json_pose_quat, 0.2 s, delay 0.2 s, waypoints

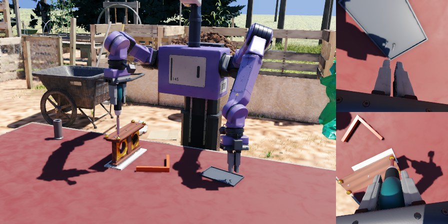R 634 -63 287, 0 0 -100, 98 -18 0, 35. L 529 374 63, 16 10 -98, -56 83 -1, 11. Base. Camera 1642 650 593, -86 -43 -27, -45 89 2
{"right": {"position": [0.634, -0.063, 0.287], "rotation": [0.001, 0.768, 0.640, 0.001], "gripper": 0.035}, "left": {"position": [0.529, 0.374, 0.063], "rotation": [0.092, -0.293, 0.951, 0.024], "gripper": 0.011}, "base": [0.000, 0.000, 0.000]}

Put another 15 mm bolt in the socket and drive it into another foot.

{"right": {"position": [0.633, -0.063, 0.283], "rotation": [0.000, 0.768, 0.640, 0.001], "gripper": 0.025}, "left": {"rotation": [0.088, -0.295, 0.951, 0.025]}}
